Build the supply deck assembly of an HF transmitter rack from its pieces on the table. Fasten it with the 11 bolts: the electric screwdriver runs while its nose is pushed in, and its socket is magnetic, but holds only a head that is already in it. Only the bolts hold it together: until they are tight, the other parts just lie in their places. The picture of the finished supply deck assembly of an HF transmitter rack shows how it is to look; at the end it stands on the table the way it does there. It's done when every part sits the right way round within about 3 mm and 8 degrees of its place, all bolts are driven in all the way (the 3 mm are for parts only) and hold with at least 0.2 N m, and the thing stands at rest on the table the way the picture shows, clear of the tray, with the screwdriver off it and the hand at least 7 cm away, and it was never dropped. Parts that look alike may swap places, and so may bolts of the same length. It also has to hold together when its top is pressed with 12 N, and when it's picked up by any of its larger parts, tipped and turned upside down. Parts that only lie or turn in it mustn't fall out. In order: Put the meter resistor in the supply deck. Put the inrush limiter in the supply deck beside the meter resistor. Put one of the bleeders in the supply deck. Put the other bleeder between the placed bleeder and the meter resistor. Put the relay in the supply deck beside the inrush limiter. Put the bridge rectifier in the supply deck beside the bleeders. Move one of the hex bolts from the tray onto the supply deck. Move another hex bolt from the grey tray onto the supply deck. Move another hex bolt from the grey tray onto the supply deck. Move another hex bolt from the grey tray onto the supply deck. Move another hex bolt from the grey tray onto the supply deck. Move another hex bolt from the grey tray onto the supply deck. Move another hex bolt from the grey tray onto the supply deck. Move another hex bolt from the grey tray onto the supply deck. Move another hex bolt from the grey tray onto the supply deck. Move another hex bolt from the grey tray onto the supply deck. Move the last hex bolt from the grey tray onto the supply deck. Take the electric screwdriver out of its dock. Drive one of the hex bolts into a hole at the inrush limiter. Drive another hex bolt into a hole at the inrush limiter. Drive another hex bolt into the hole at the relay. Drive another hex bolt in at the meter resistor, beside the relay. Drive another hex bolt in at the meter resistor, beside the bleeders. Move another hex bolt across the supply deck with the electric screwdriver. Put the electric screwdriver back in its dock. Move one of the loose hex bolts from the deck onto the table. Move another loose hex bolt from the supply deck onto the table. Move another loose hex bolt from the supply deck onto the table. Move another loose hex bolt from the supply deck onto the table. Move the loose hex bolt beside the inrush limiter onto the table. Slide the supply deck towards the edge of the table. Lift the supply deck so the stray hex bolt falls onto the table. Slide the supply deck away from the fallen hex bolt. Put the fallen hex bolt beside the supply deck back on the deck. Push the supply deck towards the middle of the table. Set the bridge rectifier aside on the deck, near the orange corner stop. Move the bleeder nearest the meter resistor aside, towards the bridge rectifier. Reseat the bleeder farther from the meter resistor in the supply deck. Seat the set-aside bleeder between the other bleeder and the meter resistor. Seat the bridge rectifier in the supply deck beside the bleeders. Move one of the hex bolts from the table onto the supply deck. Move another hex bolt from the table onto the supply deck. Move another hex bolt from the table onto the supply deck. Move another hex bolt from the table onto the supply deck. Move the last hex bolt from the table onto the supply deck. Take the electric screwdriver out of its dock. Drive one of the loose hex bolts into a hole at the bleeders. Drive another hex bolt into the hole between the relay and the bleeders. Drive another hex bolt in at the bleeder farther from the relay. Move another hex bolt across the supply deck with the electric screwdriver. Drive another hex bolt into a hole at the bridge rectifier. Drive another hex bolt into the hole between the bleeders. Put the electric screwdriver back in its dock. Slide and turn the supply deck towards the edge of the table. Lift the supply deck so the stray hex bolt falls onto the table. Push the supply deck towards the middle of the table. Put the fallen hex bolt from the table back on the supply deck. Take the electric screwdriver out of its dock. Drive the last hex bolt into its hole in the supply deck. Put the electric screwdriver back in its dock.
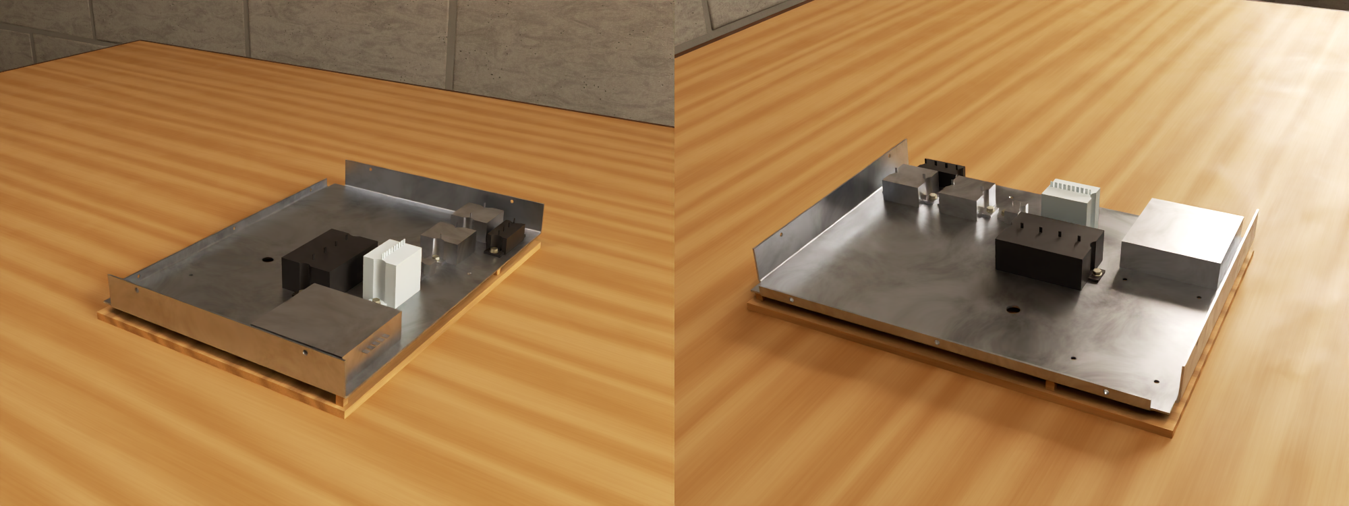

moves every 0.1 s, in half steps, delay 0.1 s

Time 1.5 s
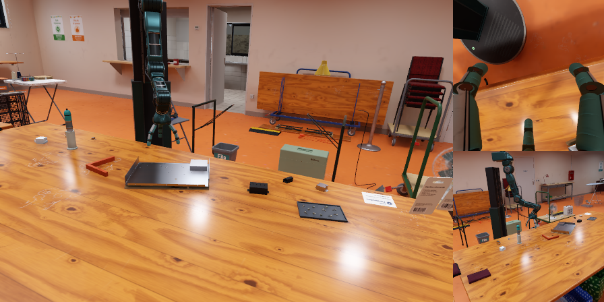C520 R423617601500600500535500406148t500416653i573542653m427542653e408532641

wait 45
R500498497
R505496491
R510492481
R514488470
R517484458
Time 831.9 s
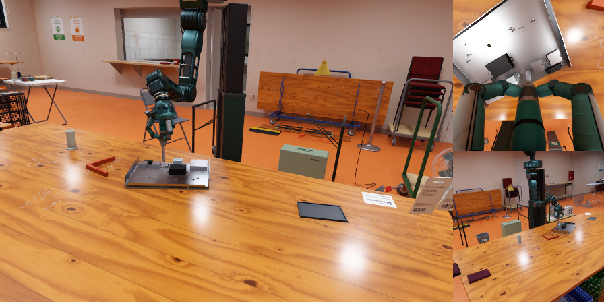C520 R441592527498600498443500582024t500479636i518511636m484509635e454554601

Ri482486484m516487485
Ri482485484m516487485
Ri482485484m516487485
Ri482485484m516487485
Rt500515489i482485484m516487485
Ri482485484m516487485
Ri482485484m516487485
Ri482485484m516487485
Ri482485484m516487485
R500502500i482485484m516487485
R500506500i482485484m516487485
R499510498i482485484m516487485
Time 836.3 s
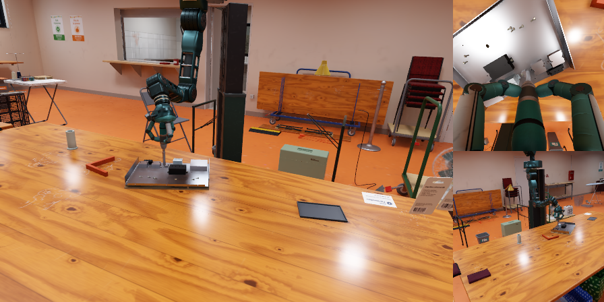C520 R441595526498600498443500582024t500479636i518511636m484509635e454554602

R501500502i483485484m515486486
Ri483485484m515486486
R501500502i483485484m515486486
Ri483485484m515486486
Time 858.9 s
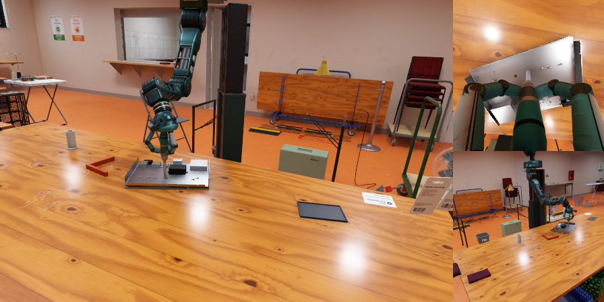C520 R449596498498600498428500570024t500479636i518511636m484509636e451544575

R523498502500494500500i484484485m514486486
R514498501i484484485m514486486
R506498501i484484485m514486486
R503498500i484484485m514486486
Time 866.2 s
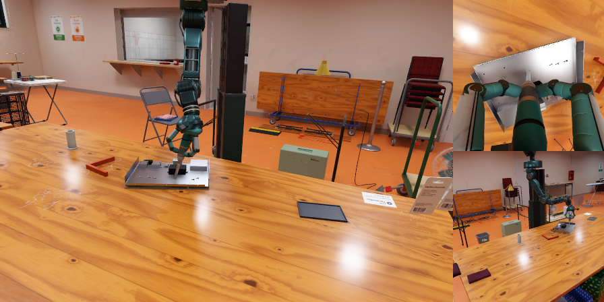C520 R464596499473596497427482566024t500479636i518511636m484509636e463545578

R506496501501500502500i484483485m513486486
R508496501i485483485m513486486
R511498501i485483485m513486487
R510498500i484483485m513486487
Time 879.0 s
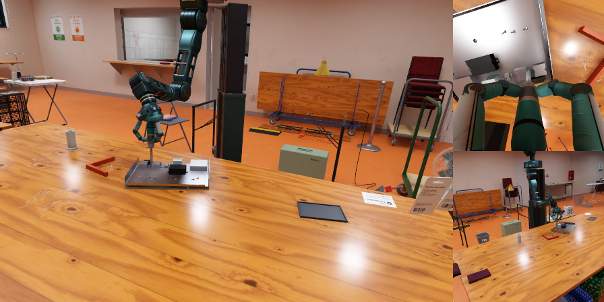C520 R428594526498600498425499566024t500479636i518511636m484509636e447552595

Rt500516488i485483485m513486487
R500498503i485483485m513486487
R497500503i485483485m513486487
Rt500516489i485483486m513486487
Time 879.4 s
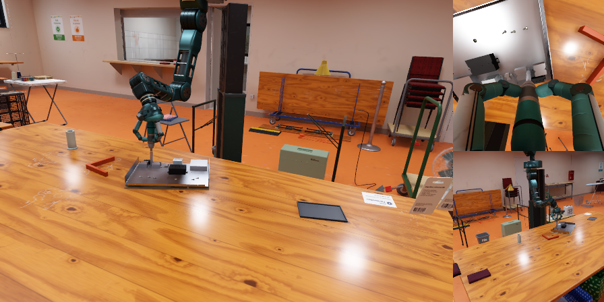C520 R428594526498600498425499566024t500479636i518511636m484509636e447552595

Ri485483486m513486487
R500500500i485483486m513486487
R500502500i485483486m513486487
Ri485483486m513486487
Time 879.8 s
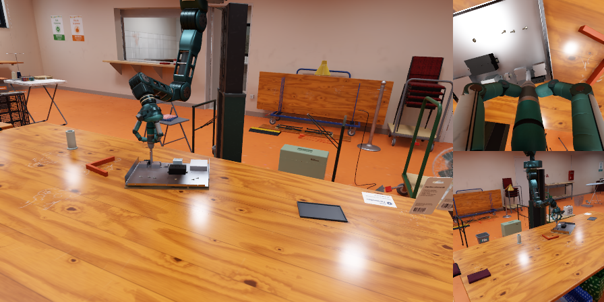C520 R428595526498600498425500566024t500479636i518511636m484509636e447552595

Ri485483486m513486487
Ri485483486m513486487
Ri485483486m513486487
Ri485483486m513486487
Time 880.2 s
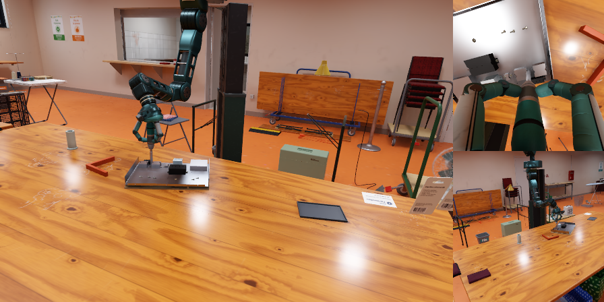C520 R428595526498600498425500566024t500479636i518511636m484509636e447552595

Ri485483486m513486487
Ri485483486m513486487
Ri485483486m513486487
Ri485483486m513486487
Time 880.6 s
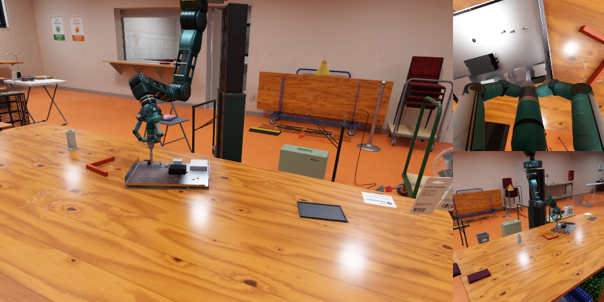C520 R428595526498600498425500566024t500479636i518511636m484509636e447552595

Ri485483486m513486487
Ri485483486m513486487
Ri485483486m513486487
Ri485483486m513486487
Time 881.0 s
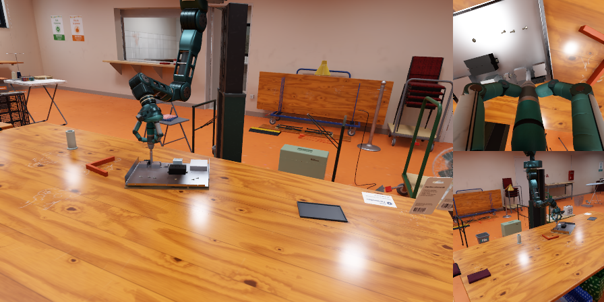C520 R428595526498600498425500566024t500479636i518511636m484509636e447552595

Ri485483486m513486487
R500496500i485483486m513486487
R500494500i485483486m513486487
R498496501i485483486m513486487
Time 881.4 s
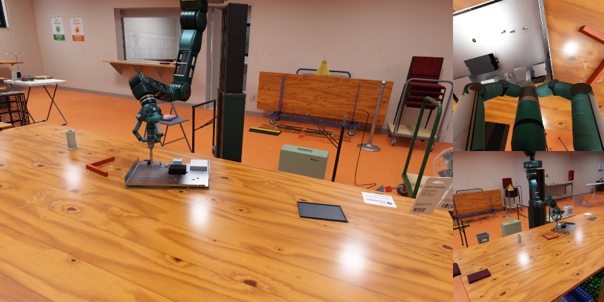C520 R428595526498600498425500566024t500479636i518511636m484509636e447552595

R496498501i485483486m513486487
R499500498i485483486m513486487
R502498496i485483486m513486487
R504500499i485483486m513486487
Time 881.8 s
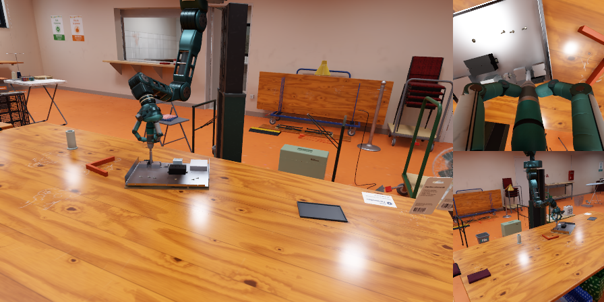C520 R428595526498600498425500566024t500479636i518511636m484509636e447552595

R504500502i485483486m513486487
R502500506i485483486m513486487
R498498507i485483486m513486487
R495498504i485483486m513486487
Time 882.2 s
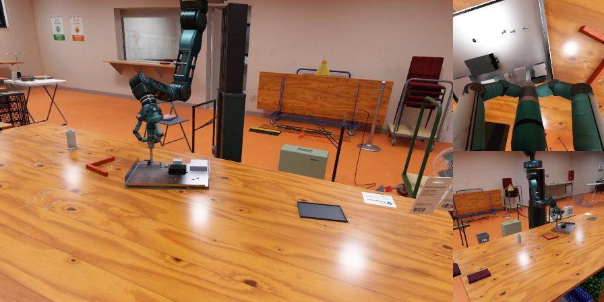C520 R428595526498600498425500566024t500479636i518511636m484509636e447552595

R496498498i485483486m513486487
R499498496i485483486m513486487
Ri485483486m513486487
R502500499i485483486m513486487
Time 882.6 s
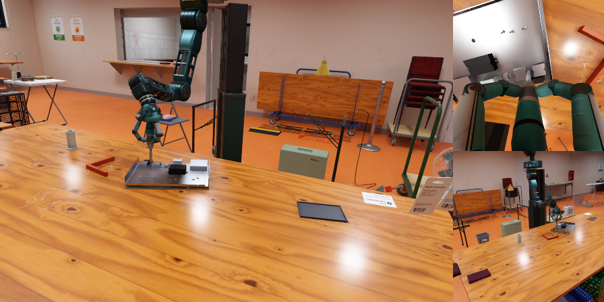C520 R428595526498600498425500566024t500479636i518511636m484509636e447552595

R500500500i485483486m513486487
Ri485483486m512486487
Ri485483486m512486487
Ri485483486m512486487
Ri485483486m512486487
Ri485483486m512486487
Ri485483486m512486487
Ri485483486m512486487
Ri485483486m512486487
Ri485483486m512486487
Ri485483486m512486487
Ri485483486m512486487
Ri485483486m512486487
Ri485483486m512486487
Ri485483486m512486487
R498498501i485483486m512486487
R496498501i485483486m512486487
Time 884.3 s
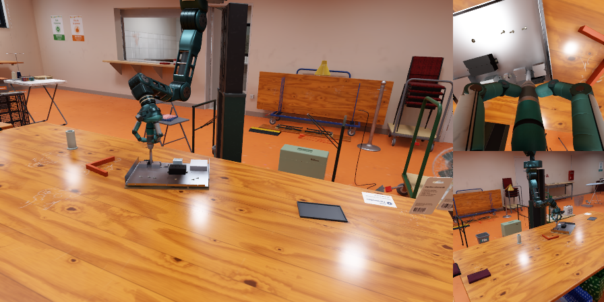C520 R428595526498600498425500566024t500479636i518511636m484509636e447552595

R494498499i485483486m512486487
Ri485483486m512486487
R502500499i485483486m512486487
R507502499i485483486m512486487
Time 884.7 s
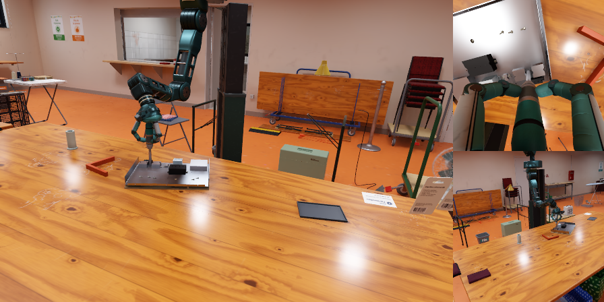C520 R427595526498600498425500566024t500479636i518511636m484509636e446552595

R507500502i485483486m512486487
R504500505i485483486m512486487
Ri485483486m512486487
R497500500i485483486m512486487
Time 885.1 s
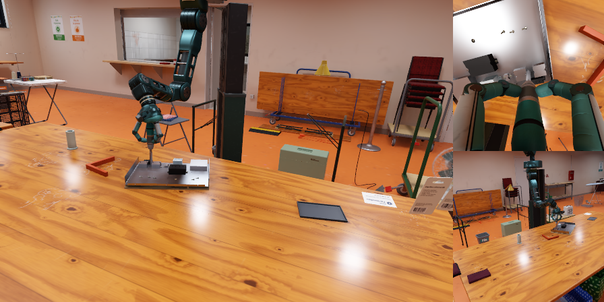C520 R428596526498600498425500566024t500479636i518511636m484509636e447552595

R499498498i485483486m512486487
R503498497i485483486m512486487
R506500501i485483486m512486487
R504500505i485482486m512486487
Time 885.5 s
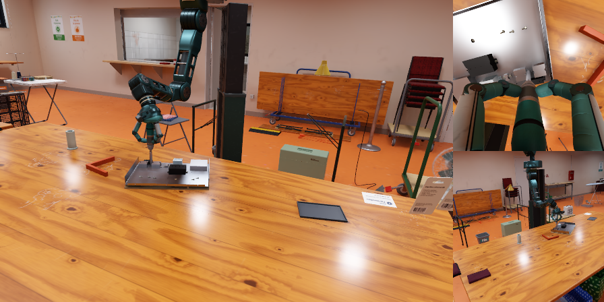C520 R428596526498600498425500566024t500479636i518511636m484509636e447552595

Ri485482486m512486487
R498500501i485482486m512486487
R500502500i485482486m512486487
R500502500i485482486m512486487
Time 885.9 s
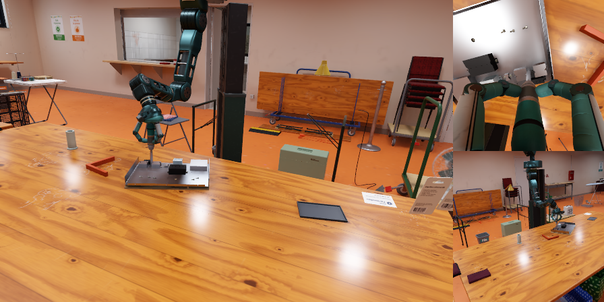C520 R428596526498600498425500566024t500479636i518511636m484509636e447552596

R502504499i485482486m512486487
R500504497i485482485m512486487
R502504499i485482485m512486487
R501504502t500515489i485482485m512486487
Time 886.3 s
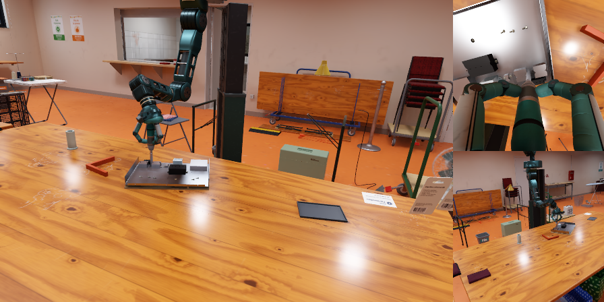C520 R428597526498600498425500566024t500479636i518511636m484509635e447552595

Ri485482485m512486487
R501504504i485482485m512486487
R498504504i485482486m512486488
R497504503i485482486m512486488
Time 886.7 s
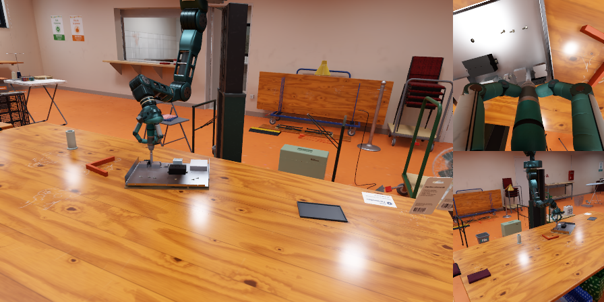C520 R428597526498600498425500566024t500479636i518511636m484509635e447552595

R497504500t500515490i485482486m512486488
R499506498i485482486m512486488
R500506497i485482486m512486488
Ri485482486m512486488
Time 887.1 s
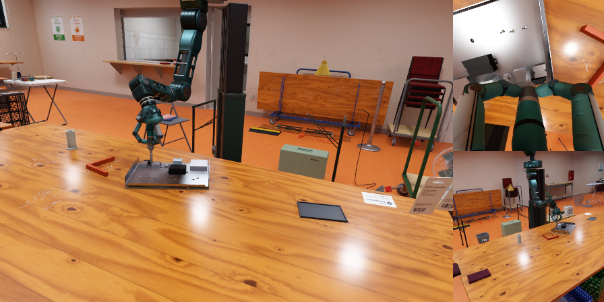C520 R428597526498600498425500566024t500479636i518511636m484509635e447552595

R502506499i485482486m512486488
Ri485482486m512486488
R500506500i485482486m512486488
Ri485482486m512486488
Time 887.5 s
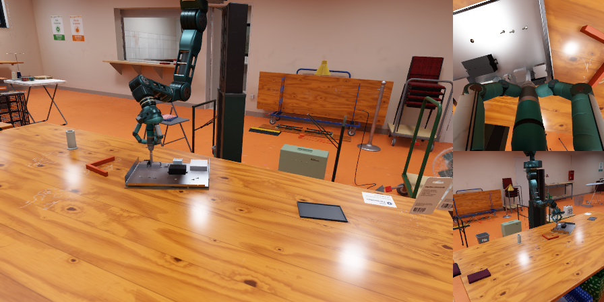C520 R428597526498600498425500566024t500479636i518511636m484509635e447552595

Ri485482486m512486488
Ri485482486m512486488
Ri485482486m512486488
Ri485482486m512486488
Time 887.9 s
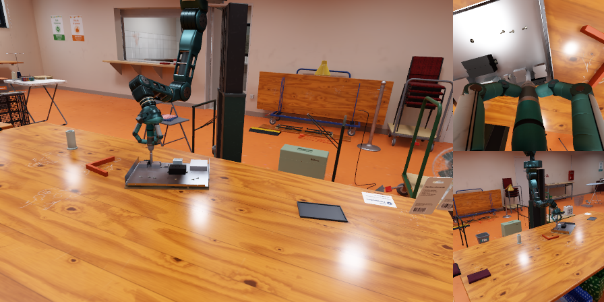C520 R428597526498600498425500566024t500479636i518511636m484509635e447552595

R500502500i485482486m512486488
R501500502i485482486m512486488
R500498500i485482486m512486488
R500496500i485482486m512486488
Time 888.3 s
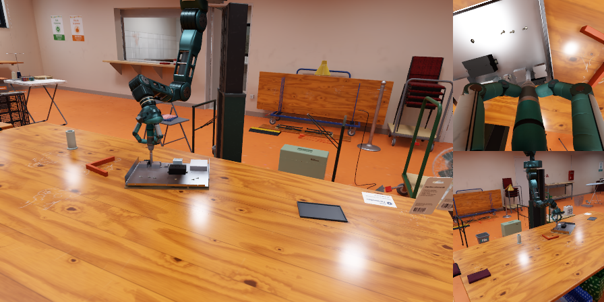C520 R428597526498600498425500566024t500479636i518511636m484509635e447552595

Rt500516489i485482485m512486487
R500496500i485482485m512486487
Ri485482485m512486487
Ri485482485m512486487
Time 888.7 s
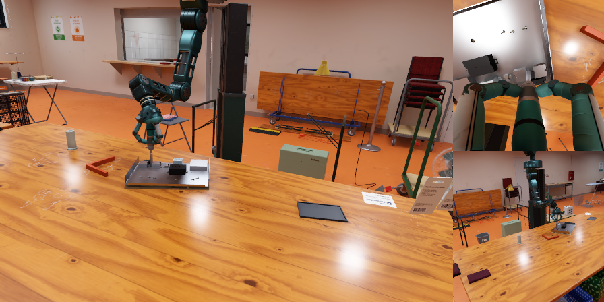C520 R428596526498600498425500566024t500479636i518511636m484509635e447552595

Ri485482485m512486487
Ri485482485m512486487
Rt500515489i485482485m512486487
R501500502i485482485m512486487
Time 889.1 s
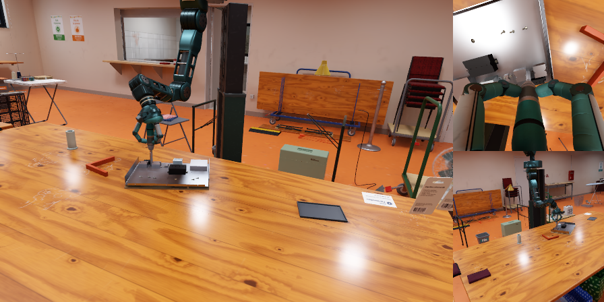C520 R428596526498600498425500566024t500479636i518511636m484509635e447552595

R501504502t500516489i485482485m512486488
R500506503i485482485m512486488
R500508503t500515490i485482486m512486488
R500510503i485482485m512486488
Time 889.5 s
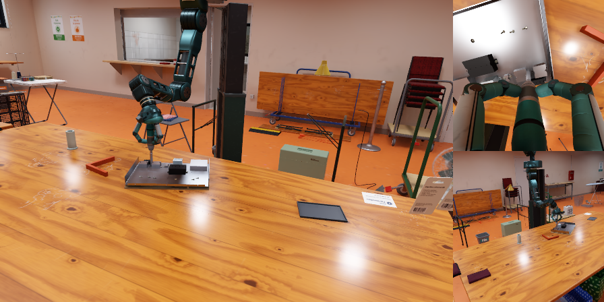C520 R428597526498600498425500566024t500479636i518511636m484509635e447552595

Ri485482485m512486488
R500510500i485482486m512486488
Ri485482486m512486488
R501510502i485482485m512486488
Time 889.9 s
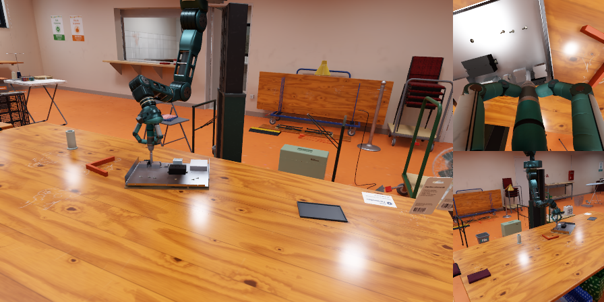C520 R428597526498600498425500566024t500479636i518511636m484509635e447552595

Ri485482485m512486488
R500512503i485482485m512486488
Ri485482485m512486488
Ri485482485m512486488
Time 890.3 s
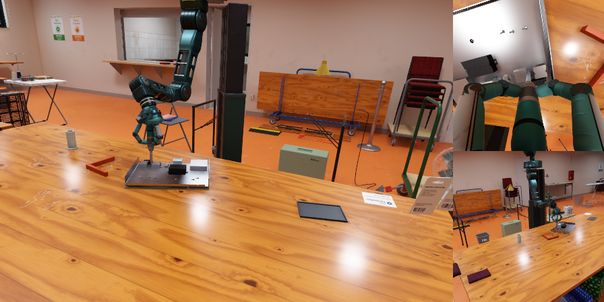C520 R428598526498600498425500566024t500479636i518511636m484509635e447552595

Ri485482485m512486488
Ri485482485m512486488
Ri485482485m512486488
Ri485482485m512486488
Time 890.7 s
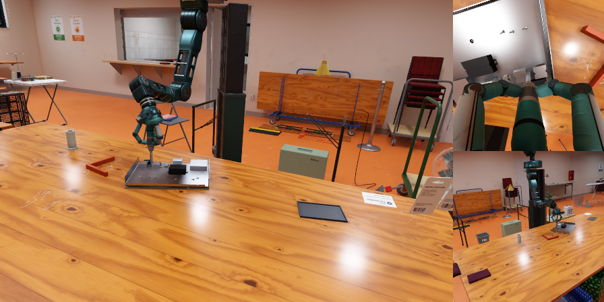C520 R428598526498600497425500566024t500479636i518511636m484509635e447552595

Ri485482485m512486488
Ri485482485m512486488
Ri485482485m512486488
Ri485482485m512486488
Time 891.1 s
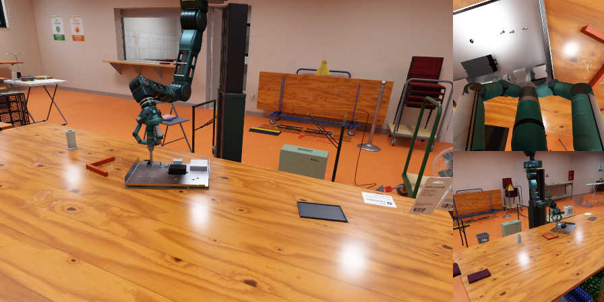C520 R428598526498600497425500566024t500479636i518511636m484509635e447552595

Ri485482485m512486488
R500506503i485482485m512486488
R500502503i485482485m512486488
R500498503i485482485m512486489
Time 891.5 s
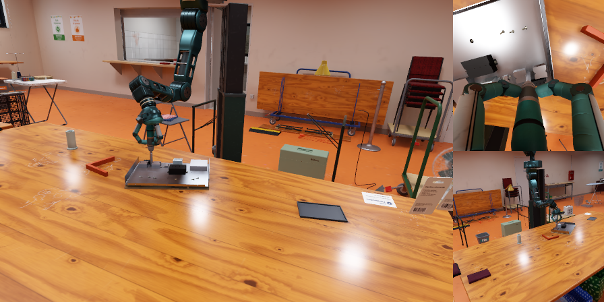C520 R428597526498600497425500566024t500479636i518511636m484509635e447552595

R500498503i485482486m512486489
R501498502i485482485m512486488
Rt500516489i485482485m512486488
Ri485482485m512486489
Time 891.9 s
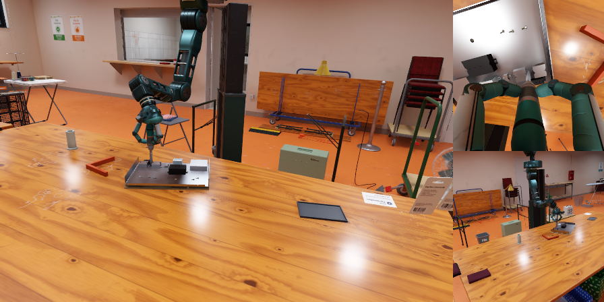C520 R428597526498600498425500566024t500479636i518511636m484509635e447552595

Ri485482485m512486488
Ri485482485m512486488
Ri485482485m512486488
Ri485482485m512486488
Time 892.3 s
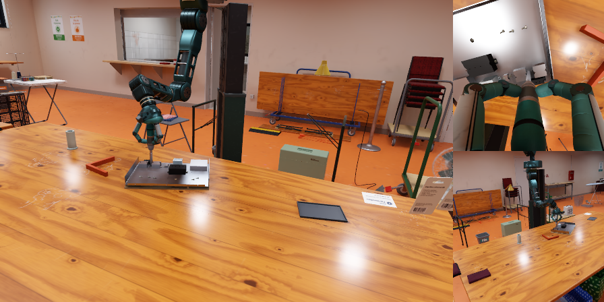C520 R428597526498600498425500566024t500479636i518511636m484509635e447552595

Ri485482485m512486488
R500498500i485482485m512486488
Ri485482485m512486488
R503498500i485482485m512486489
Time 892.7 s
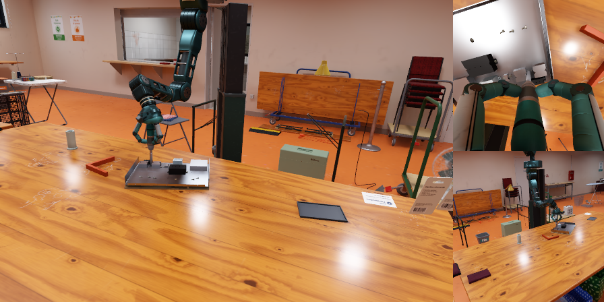C520 R428597526498600498425500566024t500479636i518511636m484509635e447552595

R503502500i485482485m512486489
R503506500i485482485m512486489
R501510502i485482485m512486488
R500514503i485482485m512486489
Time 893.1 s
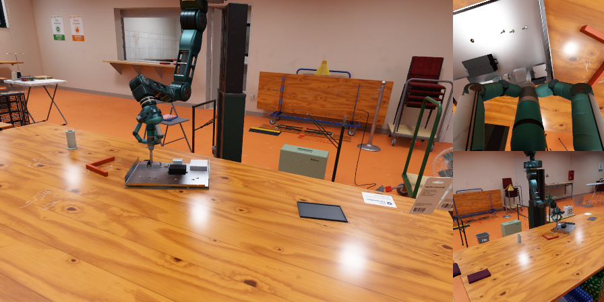C520 R428597526498600498425500566024t500479636i518511636m484509635e447552595

R500514503t500515489i485482485m512486488
Rt500515490i485482485m512486489
R501510502i485482485m512486489
Ri485482485m512486489
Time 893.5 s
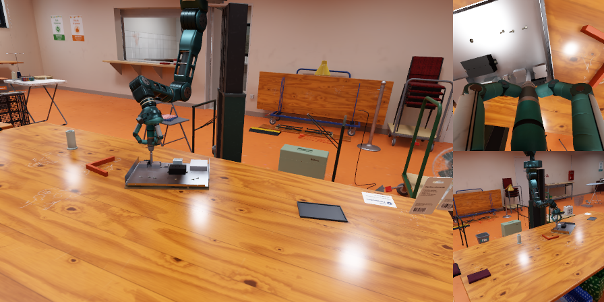C520 R428598526498600498425500566024t500479636i518511636m484509635e447552596

Ri485482485m512486489
Ri485482485m512486489
R500510503i485482485m512486489
Ri485482485m512486489
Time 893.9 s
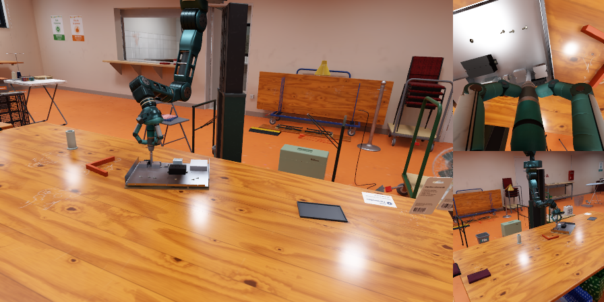C520 R428598526498600498425500566024t500479636i518511636m484509635e447552596

Ri485482485m512486489
Ri485482485m512486489
R501504502i485482485m512486489
R501498502i485482485m512486489
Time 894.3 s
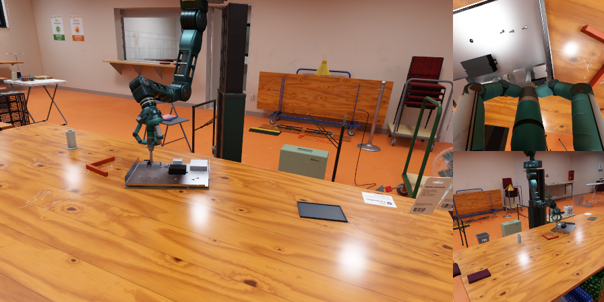C520 R428598526498600498425500566024t500479636i518511636m484509635e447552596

R501496502t500516489i485482485m512486489
R500496500i485482485m512486489
Ri485482485m512486489
Ri485482485m512486489
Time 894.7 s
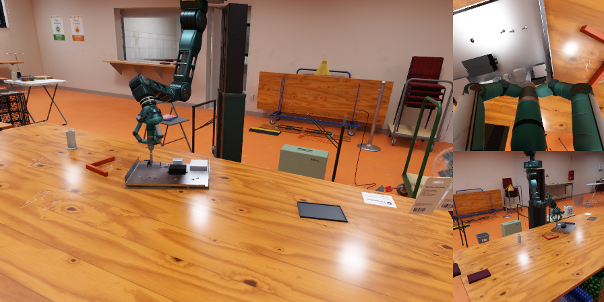C520 R428597526498600498425500566024t500479636i518511636m484509635e447552595

Ri485482485m512486489
Ri485482485m512486489
Ri485482485m512486489
Ri485482485m512486489
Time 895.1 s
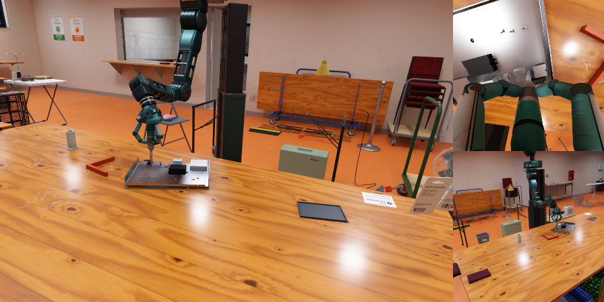C520 R428597526498600498425500566024t500479636i518511636m484509635e447552595

Ri485482485m512486489
R500496500i485482485m512486489
Ri485482485m512486489
Ri485482485m512486489
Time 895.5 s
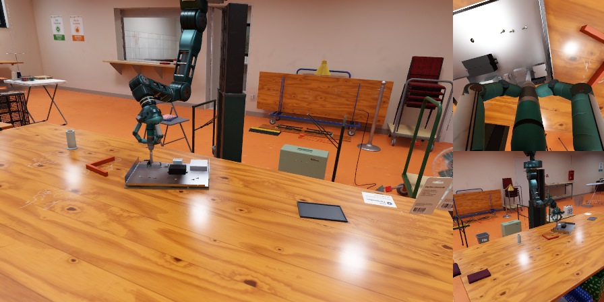C520 R428596526498600498425500566024t500479636i518511636m484509635e447552595

Ri485482485m512486489
R500504500i485482485m512486489
R501508502i485482485m512486489
R500510503i485482485m512486489
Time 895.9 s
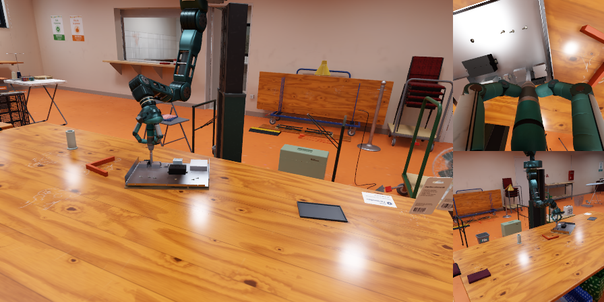C520 R428597526498600498425500566024t500479636i518511636m484509635e447552595

R498512501i485482485m512486489
R498512501t500515490i485482485m512486489
Ri485482485m512486489
R501510502i485482485m512486489
